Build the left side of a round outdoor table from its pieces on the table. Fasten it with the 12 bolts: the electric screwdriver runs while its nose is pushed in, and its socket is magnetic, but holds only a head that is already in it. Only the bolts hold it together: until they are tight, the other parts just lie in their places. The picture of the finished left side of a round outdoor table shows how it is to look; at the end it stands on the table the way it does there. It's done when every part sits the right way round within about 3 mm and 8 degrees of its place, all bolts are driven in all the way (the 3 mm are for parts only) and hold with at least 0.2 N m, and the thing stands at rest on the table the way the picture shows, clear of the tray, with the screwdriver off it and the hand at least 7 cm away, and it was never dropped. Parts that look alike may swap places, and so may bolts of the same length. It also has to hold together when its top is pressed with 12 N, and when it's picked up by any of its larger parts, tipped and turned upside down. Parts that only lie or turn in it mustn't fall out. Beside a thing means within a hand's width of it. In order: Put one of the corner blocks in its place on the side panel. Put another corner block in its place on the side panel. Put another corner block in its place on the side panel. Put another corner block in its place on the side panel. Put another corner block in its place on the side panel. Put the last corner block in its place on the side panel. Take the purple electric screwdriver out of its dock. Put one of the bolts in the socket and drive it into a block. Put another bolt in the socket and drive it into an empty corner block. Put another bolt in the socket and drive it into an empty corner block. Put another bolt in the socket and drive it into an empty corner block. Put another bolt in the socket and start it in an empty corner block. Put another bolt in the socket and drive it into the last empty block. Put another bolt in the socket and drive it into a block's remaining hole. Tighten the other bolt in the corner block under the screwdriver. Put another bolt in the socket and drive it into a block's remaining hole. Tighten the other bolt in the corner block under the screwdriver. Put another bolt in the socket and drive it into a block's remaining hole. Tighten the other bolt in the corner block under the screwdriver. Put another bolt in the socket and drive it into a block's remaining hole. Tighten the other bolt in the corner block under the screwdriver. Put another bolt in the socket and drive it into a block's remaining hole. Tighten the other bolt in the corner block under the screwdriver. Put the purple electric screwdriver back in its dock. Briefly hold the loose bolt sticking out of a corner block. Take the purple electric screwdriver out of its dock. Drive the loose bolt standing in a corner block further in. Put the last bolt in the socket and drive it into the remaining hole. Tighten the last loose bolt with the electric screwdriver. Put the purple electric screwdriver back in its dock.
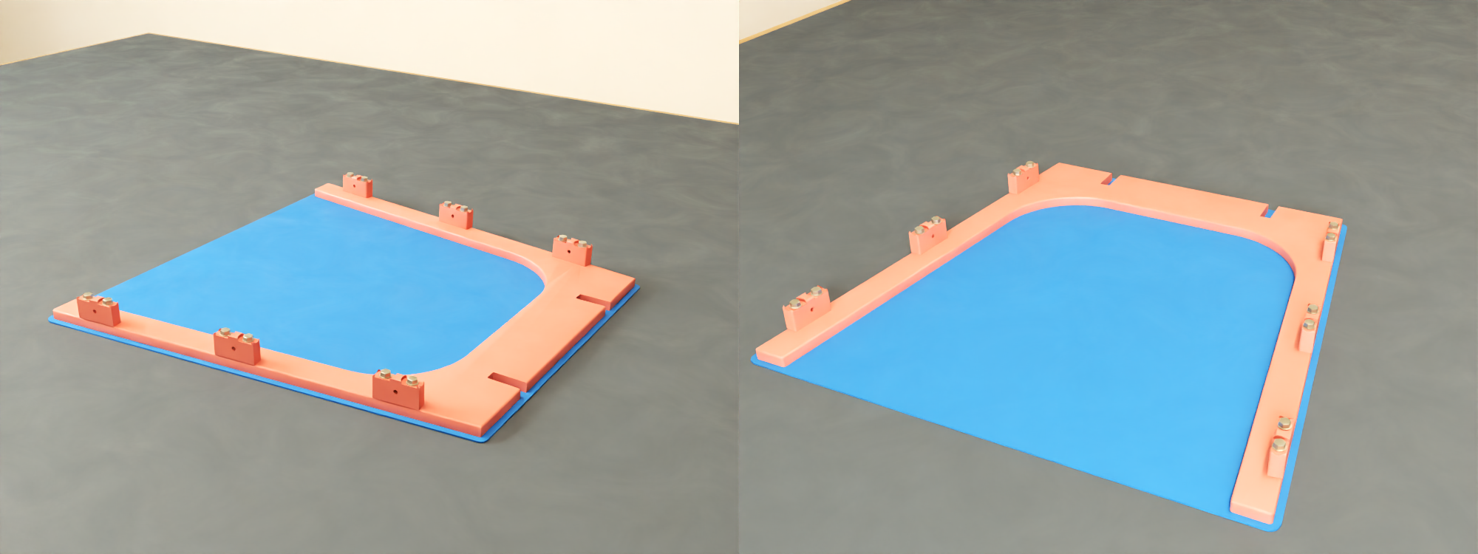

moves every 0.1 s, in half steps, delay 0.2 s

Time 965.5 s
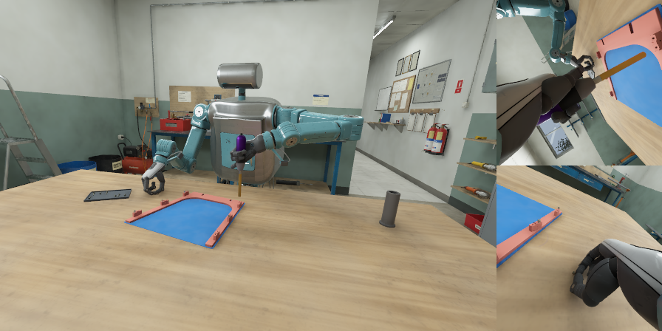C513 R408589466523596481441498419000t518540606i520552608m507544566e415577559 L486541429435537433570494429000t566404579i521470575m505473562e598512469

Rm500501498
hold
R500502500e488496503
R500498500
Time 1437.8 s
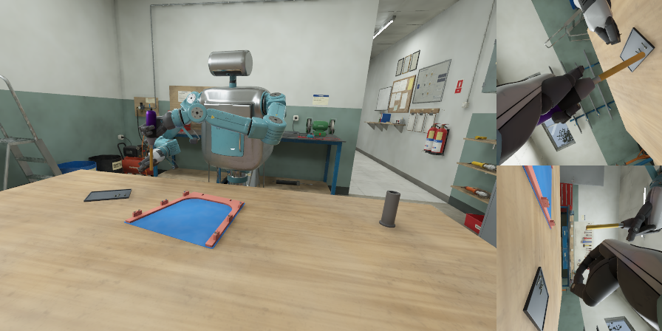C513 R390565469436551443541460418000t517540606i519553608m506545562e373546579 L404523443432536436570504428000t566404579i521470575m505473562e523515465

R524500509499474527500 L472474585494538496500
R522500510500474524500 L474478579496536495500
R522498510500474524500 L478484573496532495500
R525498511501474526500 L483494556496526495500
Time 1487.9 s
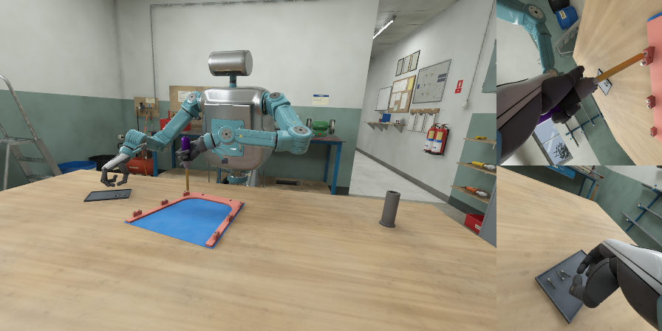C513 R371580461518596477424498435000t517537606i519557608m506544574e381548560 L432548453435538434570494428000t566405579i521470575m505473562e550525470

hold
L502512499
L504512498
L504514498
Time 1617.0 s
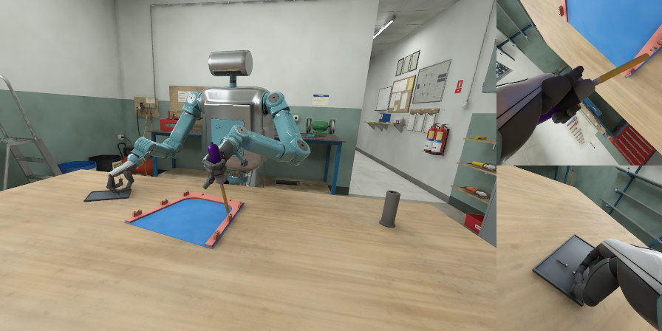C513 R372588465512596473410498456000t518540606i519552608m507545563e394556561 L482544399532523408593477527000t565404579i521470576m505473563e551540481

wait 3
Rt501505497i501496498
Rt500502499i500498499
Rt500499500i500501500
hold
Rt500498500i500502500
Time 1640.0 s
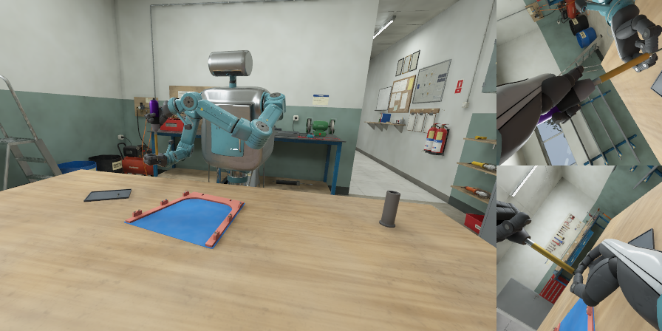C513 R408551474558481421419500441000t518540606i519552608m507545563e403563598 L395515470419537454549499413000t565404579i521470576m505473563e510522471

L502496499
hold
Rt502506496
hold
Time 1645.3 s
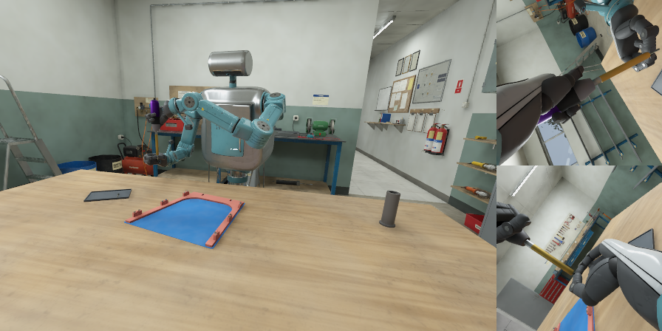C513 R408551474558481420419500441000t519540606i520552608m507545563e403563598 L396514470419536454549499413000t565404579i521470576m505473563e511522470

hold
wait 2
L500498500501500497500
hold
hold
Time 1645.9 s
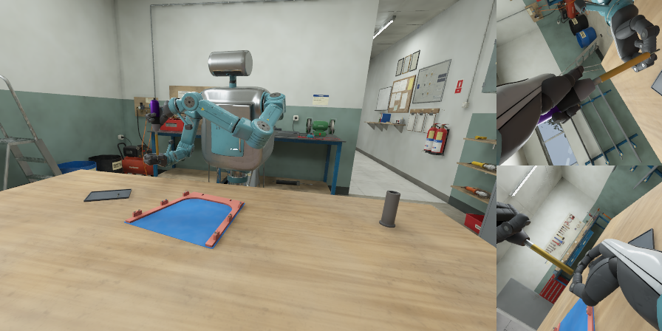C513 R408551474558481420419500441000t519540606i520552608m507545563e403563598 L396514470419536454549499413000t565404579i521470576m505473563e511521470

Ri500495496
hold
hold
Ri501495497
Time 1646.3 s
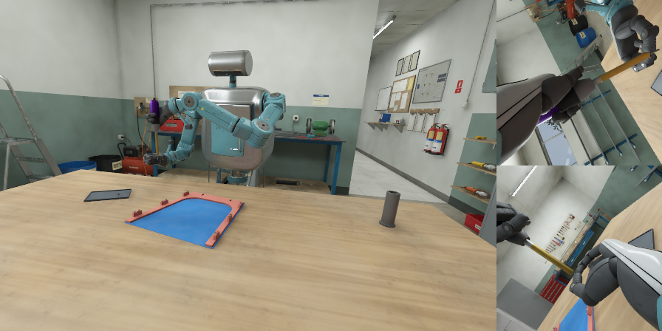C513 R408551474558481420419500441000t519540606i519552608m507545563e403563598 L396514470419536454549499413000t565404579i521470576m505473563e511521470

hold
hold
hold
hold
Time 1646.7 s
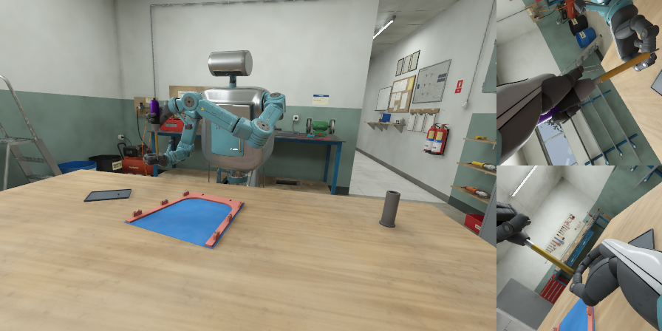C513 R408551474558481420419500441000t519540606i519552608m507545563e403563598 L396514470419536454549499413000t565404579i521470576m505473563e511521470

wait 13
R500502500t500505497
Rt500502499i500498499
Rt500499500i500501500
L503498501
Rt500498500i500502500
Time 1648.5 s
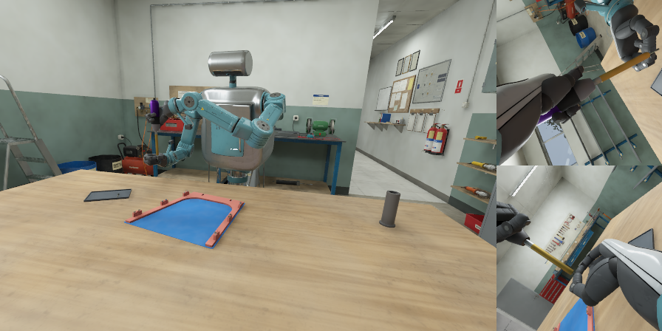C513 R408552474558481420419500441000t519540606i519552608m507545563e403563598 L396514470419536454549499413000t565404579i521470576m505473563e511521470

Rt500497500i500503500
Rt500495500i500504500 L500500500
Rt500492501i499508500m500499505
Rt499495501m500499506
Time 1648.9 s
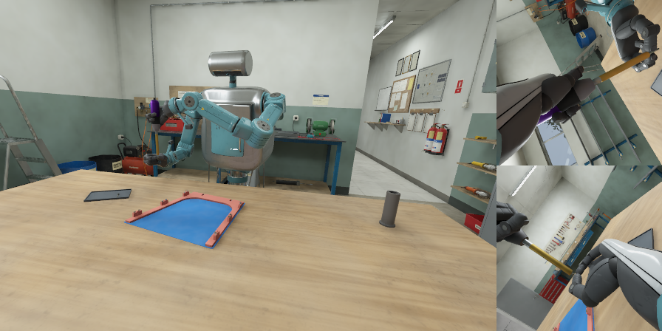C513 R408552474558481420419500441000t519537606i519555608m507545563e403563598 L396514470419536454549499413000t565404579i521470576m505473563e511521470

Rt499498500m499500506
Rm499500506
Rm500500505 L500498500
Rm500499504 L500494500
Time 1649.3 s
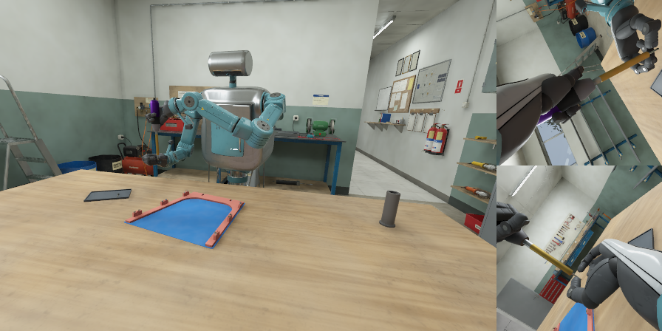C513 R408552474558481420419500441006t518532607i518562608m506544570e403563598 L396515470419537454549499413000t565404579i521470576m505473563e511521470

Rm500500502 L502486499
R501502502 L504478500
R498504505m500500501 L517478495502496499500
R495504509 L536484488502492499500
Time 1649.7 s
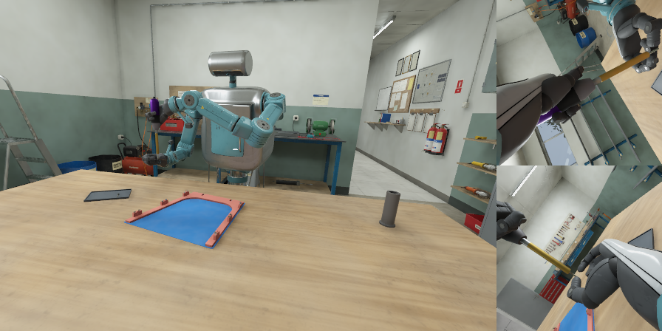C513 R408552475558481421419500441006t518532606i518562608m506544574e403563598 L396512470419537454549499413000t565404579i521470576m505473563e511520470

R488506516 L558496479500488500500
R478510525503500501500t500501500i500498500 L574510474500484500500
R471514528508502503500t500502500i500499499 L585522469500482500500
R469516525511502506500t500503499i500497498m500500499 L591528468500480500500
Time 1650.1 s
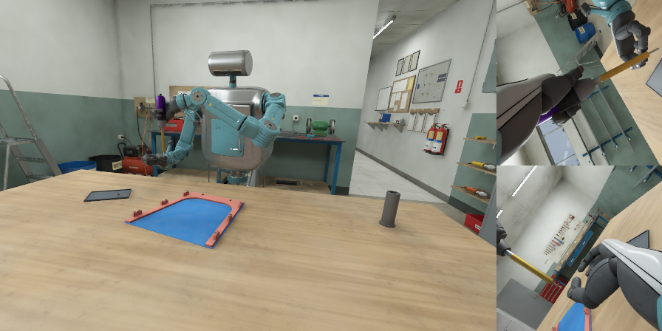C513 R406553478558482420419501441006t518532606i518562608m506543574e399561602 L408511465423536448556499417000t565404579i521470576m505473563e521522468

R473516514517504510500t500504498i500495498m500500497 L593530468500480500500
R474514501525504513500t501505498i501495498 L593532468502480499500
R479512492531504515500t500504498m500500497 L595532467502478499500
R478514486531506517500t500503499i500497499m500500497 L596532464500478500500
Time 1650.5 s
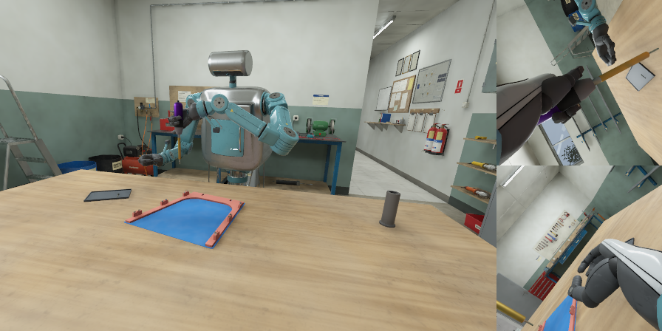C513 R399557481557497418418503443000t518536605i519557606m506543572e401560606 L428518458431536437567500426000t565404579i521470576m505473563e541528470

R479516483531508517500m500500497 L594530465500480500500
R481514482533506516500t500502500i500498500m500500497 L593530468500480500500
R483514481533506516500t500502500i500498500m500500497e517510455 L591532468503480501500
R482512479533506516500t499497502i499503502m500500499e494504457 L588534466503480501500
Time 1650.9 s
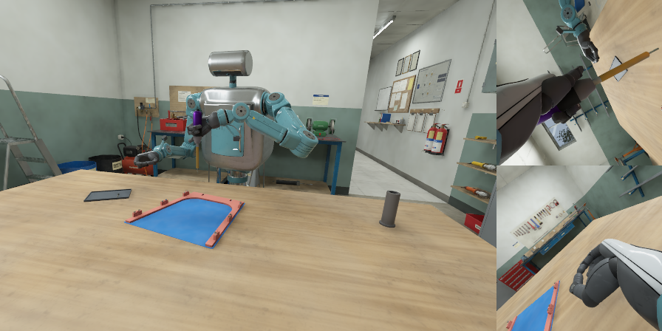C513 R395562478552523418415506448000t518539604i519555605m506543568e411565598 L449524450441535427578500437000t565404579i521470576m505473563e561529477

R480512480533506516500m500500506 L588532466500478500500
R480512480531506517500e479500452 L591530464500478500500
R482512479531506517500t500499501i500501501e466496454 L584526467500482500500
R480514480533508516500m500500502 L572524470500484500500
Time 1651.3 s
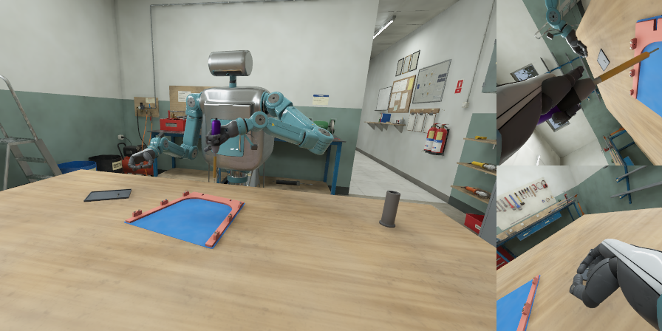C513 R390565474544548424412508453000t517537606i518557607m506543571e409565589 L469531443453535419587501450000t565404579i521470576m505473563e579526487

R480514480533508516500m500500502e476490445 L554518478502486499500
R484514479533506516500 L540512487502490499500
R481514478533504516500 L521504493
R482514479533504516500 L507502497
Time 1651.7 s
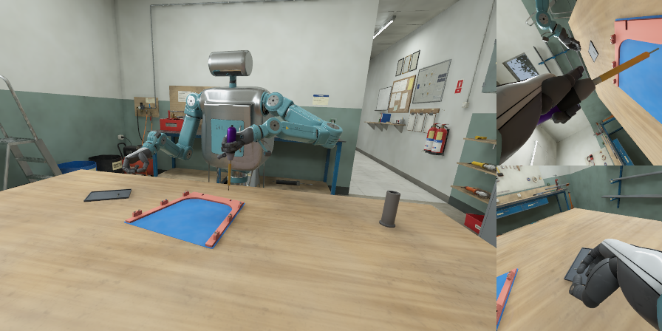C513 R386569470534570437409508460000t518537606i519558608m507543574e403563577 L481535438461535415591502459000t565404579i521470576m505473563e588521493

R484514479531506517500e478480440
R486512478531506517500e467474440
R481512478533506516500
R481512478533506516500
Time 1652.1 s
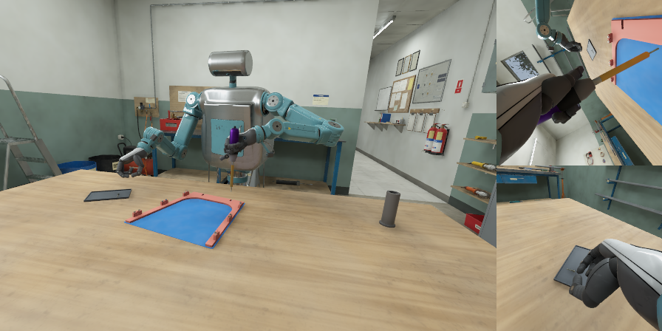C513 R382573466522586454406506465000t518537606i519558608m507543574e398559564 L482536437461535415591502459000t565404579i521470576m505473563e589520493

R483512477531506517500e486464438
R483514477531506517500e479458442
R480516480529506516500
R484518483525504513500
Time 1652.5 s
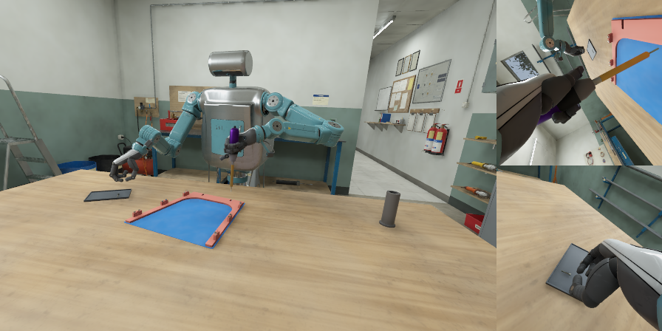C513 R377576462509597476404502471000t518537606i519558608m507543574e394551551 L482536437461535415591502459000t565404579i521470576m505473563e589520493

R490514487519502509500
R492510492513502505500 L501498502
hold
R499502498501500502500
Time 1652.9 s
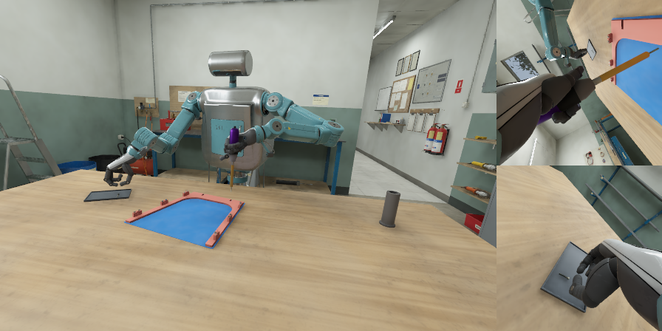C513 R374580460502600491404500473000t518537606i519558608m507543574e395546543 L482536437461535415591502459000t565404579i521470576m505473563e589520493

hold
hold
hold
hold
hold
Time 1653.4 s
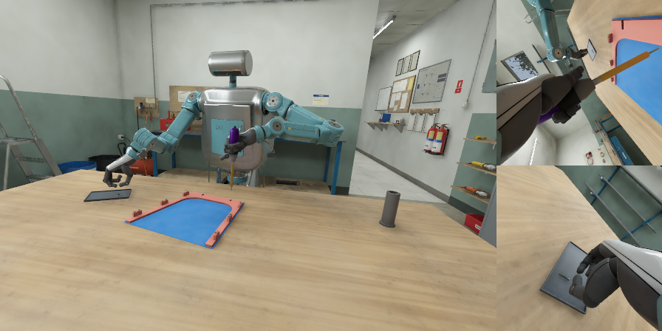C513 R374580459501600492404499473000t518537606i519558608m507543574e395546542 L482536437461535415591502459000t565404579i521470576m505473563e589520493

hold
hold
hold
hold
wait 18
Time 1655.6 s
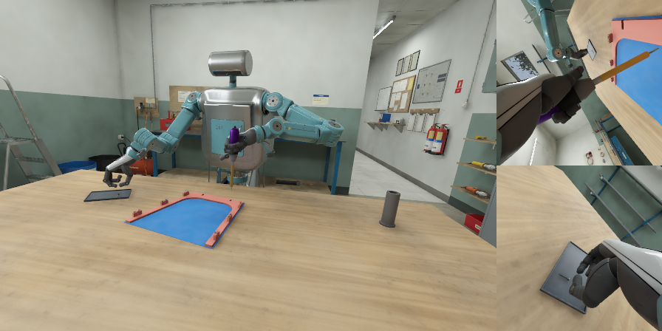C513 R374580459501600492404499473000t518537606i519558608m507543574e395546543 L482536437461535415591502459000t565404579i521470576m505473563e589520493

hold
hold
hold
hold
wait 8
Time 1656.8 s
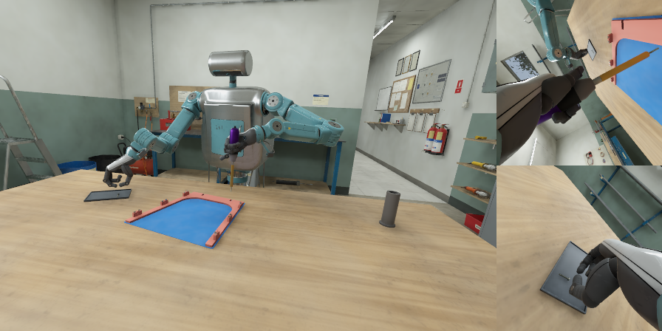C513 R374580459501600492404499473000t518537606i519558608m507543574e395546543 L482536437461535415591502459000t565404579i521470576m505473563e589520493

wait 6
L505500496
L511500491
L520504485499500498500
L528510479
